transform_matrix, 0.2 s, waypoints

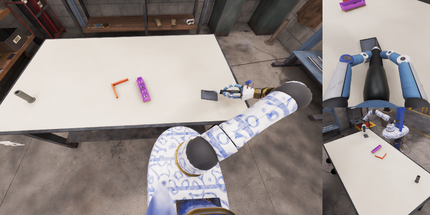R 450 -300 63, 43 79 -44, 66 -61 -44, 23, tips 0 -20 146, 16 9 146, -17 9 147. Base. Camera 5 148 699, 48 -2 -88, -5 -100 0
matrix: 0.618 0.660 0.428 0.450 0.105 -0.608 0.787 -0.300 0.779 -0.441 -0.445 0.063; gripper: 0.023; thumb: 0.000 -0.020 0.146; index: 0.016 0.009 0.146; middle: -0.017 0.009 0.147
base: 0.000 0.000 0.000

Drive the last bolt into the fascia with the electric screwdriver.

matrix: 0.618 0.660 0.428 0.453 0.105 -0.609 0.786 -0.296 0.779 -0.441 -0.445 0.062; gripper: 0.008; thumb: -0.002 0.003 0.134; index: -0.006 -0.004 0.131; middle: 0.011 -0.010 0.126
